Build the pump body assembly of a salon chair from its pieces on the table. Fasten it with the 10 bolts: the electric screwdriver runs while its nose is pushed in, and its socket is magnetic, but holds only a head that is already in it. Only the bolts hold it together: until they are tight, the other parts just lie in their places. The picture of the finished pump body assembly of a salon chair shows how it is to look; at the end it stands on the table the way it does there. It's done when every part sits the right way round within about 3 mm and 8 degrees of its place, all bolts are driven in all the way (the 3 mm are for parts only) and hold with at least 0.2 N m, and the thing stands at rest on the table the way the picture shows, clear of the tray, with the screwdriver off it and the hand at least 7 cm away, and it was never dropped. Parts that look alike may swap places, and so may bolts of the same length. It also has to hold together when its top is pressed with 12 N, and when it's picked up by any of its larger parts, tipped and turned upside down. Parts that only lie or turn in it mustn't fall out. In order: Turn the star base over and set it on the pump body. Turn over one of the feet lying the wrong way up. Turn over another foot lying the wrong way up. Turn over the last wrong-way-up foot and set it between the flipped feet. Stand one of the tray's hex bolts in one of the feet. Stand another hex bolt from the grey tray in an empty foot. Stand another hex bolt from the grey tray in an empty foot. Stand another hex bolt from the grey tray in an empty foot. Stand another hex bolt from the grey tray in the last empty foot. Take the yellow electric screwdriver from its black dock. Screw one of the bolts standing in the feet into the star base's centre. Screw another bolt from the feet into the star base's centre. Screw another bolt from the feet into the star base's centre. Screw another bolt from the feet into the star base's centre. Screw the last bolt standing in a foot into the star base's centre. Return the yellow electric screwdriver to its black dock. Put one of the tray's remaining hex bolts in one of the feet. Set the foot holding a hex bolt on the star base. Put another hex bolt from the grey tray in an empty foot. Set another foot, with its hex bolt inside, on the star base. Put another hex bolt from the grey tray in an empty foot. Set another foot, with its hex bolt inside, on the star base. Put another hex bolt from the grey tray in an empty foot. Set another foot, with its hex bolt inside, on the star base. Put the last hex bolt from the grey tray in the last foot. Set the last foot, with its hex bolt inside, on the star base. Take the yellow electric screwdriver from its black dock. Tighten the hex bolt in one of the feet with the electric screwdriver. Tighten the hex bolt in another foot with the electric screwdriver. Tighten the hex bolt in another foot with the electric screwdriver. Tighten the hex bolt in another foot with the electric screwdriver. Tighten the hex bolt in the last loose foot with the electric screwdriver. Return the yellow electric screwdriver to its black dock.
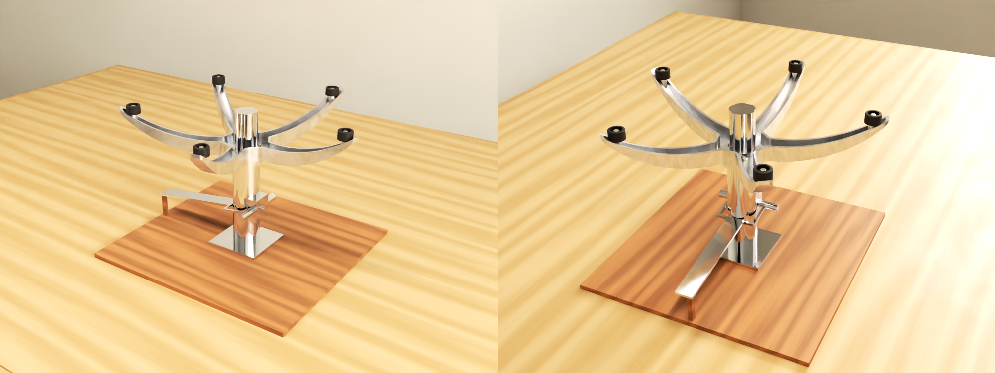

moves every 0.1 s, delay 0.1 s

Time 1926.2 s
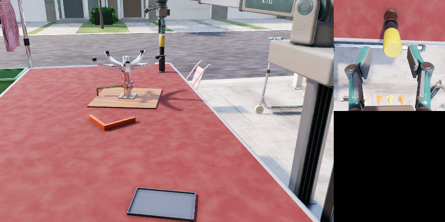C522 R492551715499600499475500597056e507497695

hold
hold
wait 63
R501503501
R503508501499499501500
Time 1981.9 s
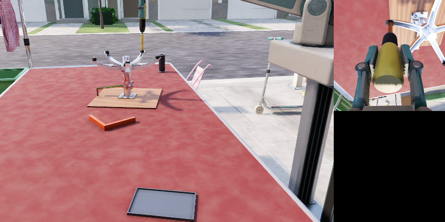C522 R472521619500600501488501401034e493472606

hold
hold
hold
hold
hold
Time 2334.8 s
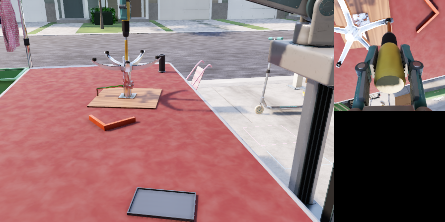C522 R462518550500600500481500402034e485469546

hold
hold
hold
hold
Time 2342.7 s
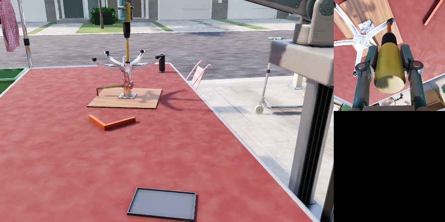C522 R462519551501600500444500417034e485470547

R496500500499552500500
R497500500500552500500
hold
R501500500501505501500
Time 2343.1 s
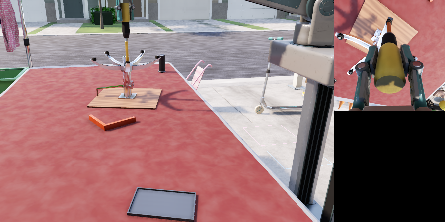C522 R461519550501600498408500460034e484470547

R503500500501475501500
R503500500501457501500
R502500499501450500500
R501500501500448500500
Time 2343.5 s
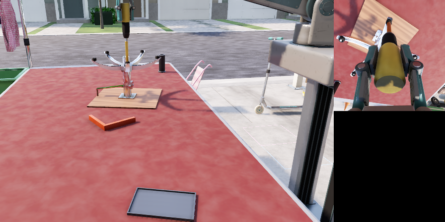C522 R461519550500600498415499447034e485470547

R501500501500448500500
R500500501500448500500
R500500501500456500500
R500500501500471500500
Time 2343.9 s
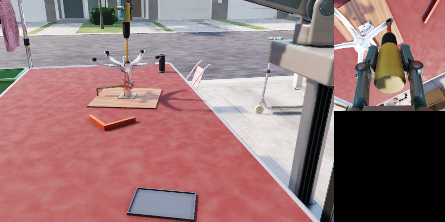C522 R462520550501600499457499410034e485470547

hold
R500500500
hold
hold
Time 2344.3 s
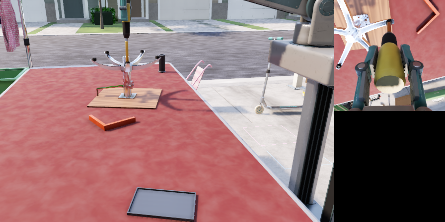C522 R462520551501600499481499402034e485470547

hold
hold
hold
hold
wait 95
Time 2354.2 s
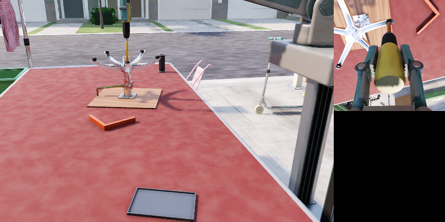C522 R462520551501600499481499402034e485470547

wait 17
R500501500
R500502500
R500503500
hold
hold
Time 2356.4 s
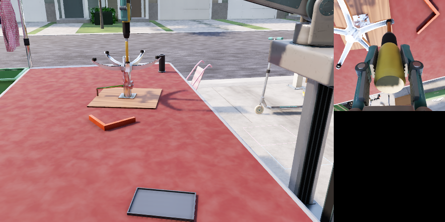C522 R462520551501600499481499402034e485471547

hold
R500503500
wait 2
R500503500
hold
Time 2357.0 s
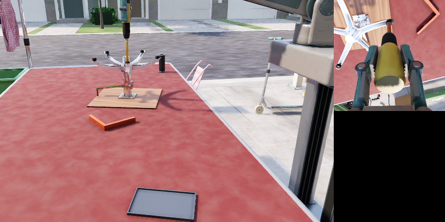C522 R462520551501600499481499402034e485471547

hold
R499503500
hold
hold
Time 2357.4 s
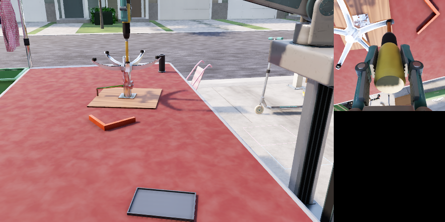C522 R462520551501600499481499402034e485471547

R500503500
R500503500
hold
R500503500
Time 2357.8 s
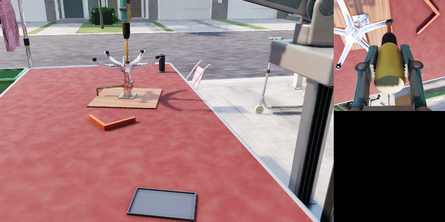C522 R462520551501600499481499402034e485471547

hold
R500504500
hold
hold
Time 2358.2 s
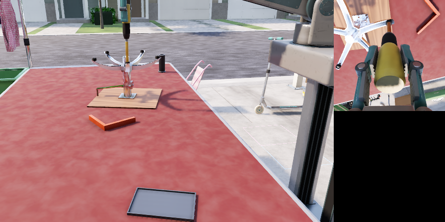C522 R462520551501600499481499402034e485471547

hold
hold
hold
hold
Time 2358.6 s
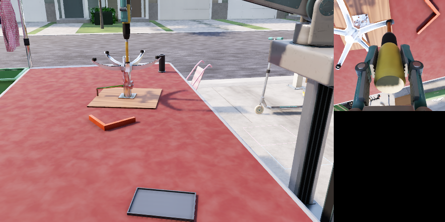C522 R462521551501600499481499402034e485471547

R499503500
hold
R499504500
hold
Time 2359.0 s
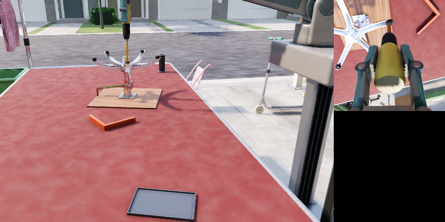C522 R462521551501600499481499402034e485472547

R500503500
R500503500
hold
hold
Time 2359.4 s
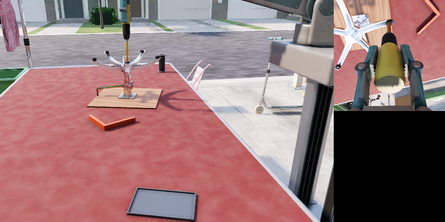C522 R462521551501600499481499402034e485472547

hold
R500504500
hold
R500503500
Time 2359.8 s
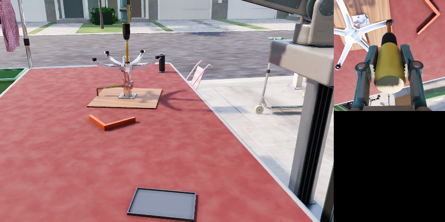C522 R462521551501600499481499402034e485472547

hold
R499503500
hold
hold
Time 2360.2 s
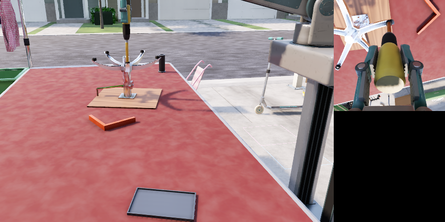C522 R462521551501600499481499402034e485472547

R500503500
hold
R500503500
hold
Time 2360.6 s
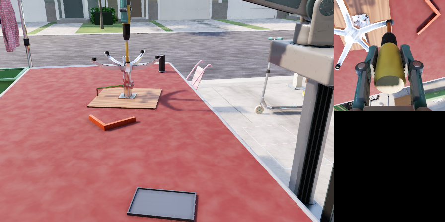C522 R462521551501600499481499402034e485472547

hold
hold
hold
hold
hold
hold
hold
hold
hold
hold
R500503500
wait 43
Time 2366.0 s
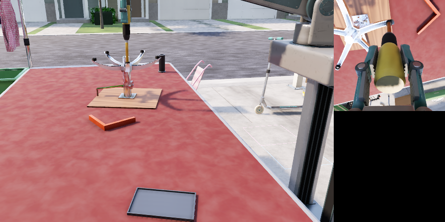C522 R462521551501600499481499402034e485472547

hold
hold
hold
hold
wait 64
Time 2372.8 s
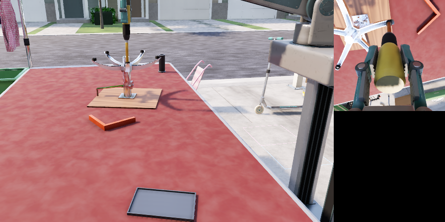C522 R462521551501600499481499402034e485472547

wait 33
R500501500
R500499500
R499496500
R499493500
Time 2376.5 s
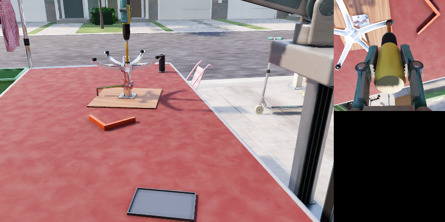C522 R462521551501600499481499402034e485472547

R499488500
R503482502500501501500
R508479507500503501500
R515480514500507500500
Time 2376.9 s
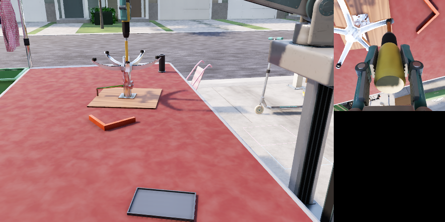C522 R462518551501600499481499402034e485469547

R525483525500515500500
R535487534500523500500
R541490540501531500500
R544491543501535500500
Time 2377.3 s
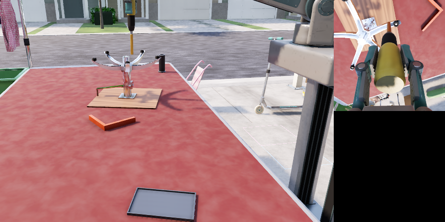C522 R468513557500600499468499405034e491465553

R544493542501536500500
R542495541500534500500
R538497537500529500500
R532499531500522500500
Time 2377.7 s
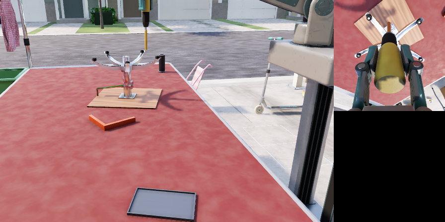C522 R483511572500600499432499427034e507463567

R523503524500515499500
R515506516
R508505510500504499500
hold
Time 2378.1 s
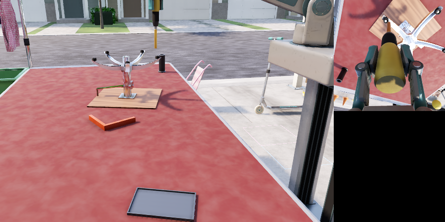C522 R490511580500600499421499439034e512464571

hold
hold
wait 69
R500500500
R501503500
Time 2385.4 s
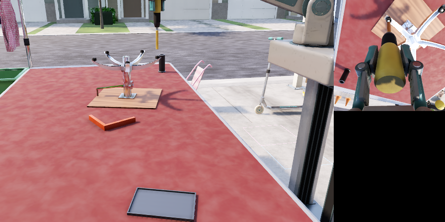C522 R491512581500600499420499440034e512465572

R501506500
R501510500
R500513500
R500513500
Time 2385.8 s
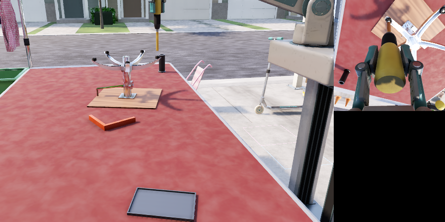C522 R491514581500600499420499440034e513466572

R500511500
R500507500
R500504500
hold
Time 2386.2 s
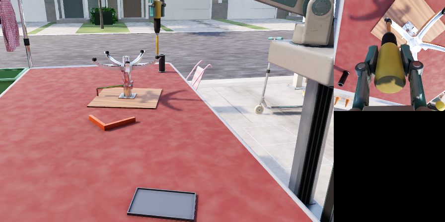C522 R491518581500600499420499440034e513470572

hold
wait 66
R500500500
R500501501
R500502501
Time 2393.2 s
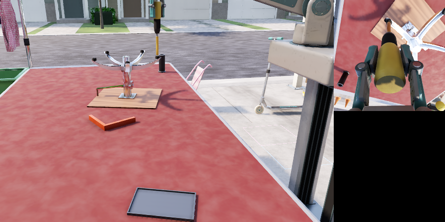C522 R491519581500600499420499440034e513470572

R500502501500503500500
R500501500500514500500
R500501500500526500500
R500501499501536500500
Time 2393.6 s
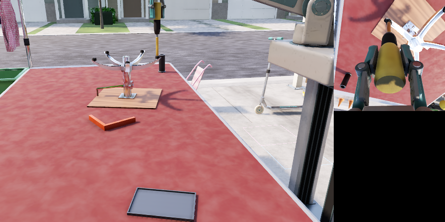C522 R491519581500600498416499446034e513471573

R498501500501540499500
R498501500501542499500
R498500500501542499500
R498500500501542499500
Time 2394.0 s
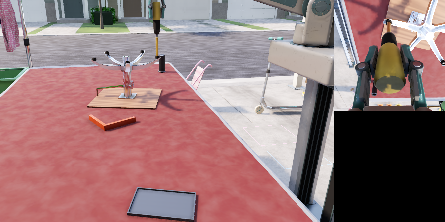C522 R490520581500600498400500492034e512471572

R498500501501542499500
R498500501501542499500
R498500501501539499500
R499500500501527499500
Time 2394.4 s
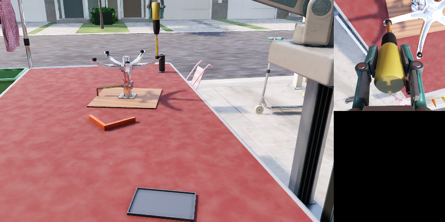C522 R489520581500600499407500537034e511471572

hold
R501500501500506500500
R501500501500502500500
hold
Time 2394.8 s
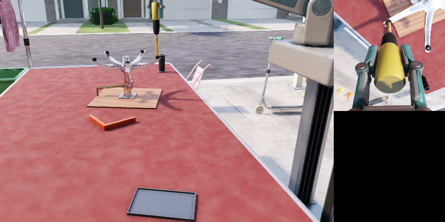C522 R489520581500600498413500549034e512471573

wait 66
R501500501
hold
hold
hold
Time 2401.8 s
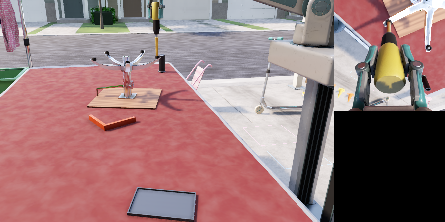C522 R489520582499600498413500549034e512471573

hold
hold
hold
hold
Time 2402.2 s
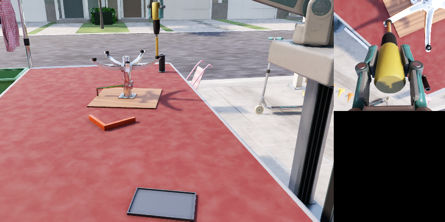C522 R489520582499600498413500549034e512471573

hold
hold
hold
hold
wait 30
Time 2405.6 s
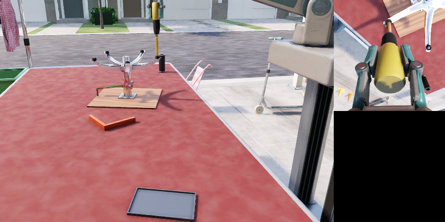C522 R489520582500600498413500549034e512471573

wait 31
R501500501
hold
hold
hold
hold
hold
hold
hold
hold
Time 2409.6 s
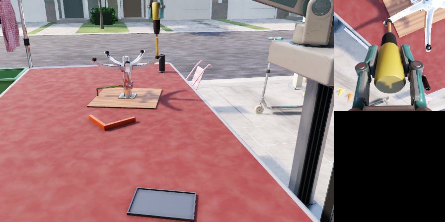C522 R489519582499600498413500549034e512471573

hold
hold
hold
hold
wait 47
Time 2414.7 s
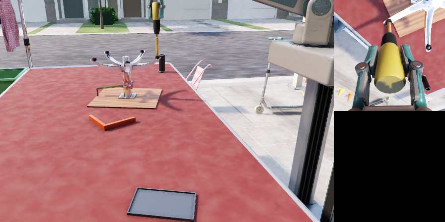C522 R489519582499600498413500549034e512471573

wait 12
R501501501
R501502501
R501503502
hold
hold
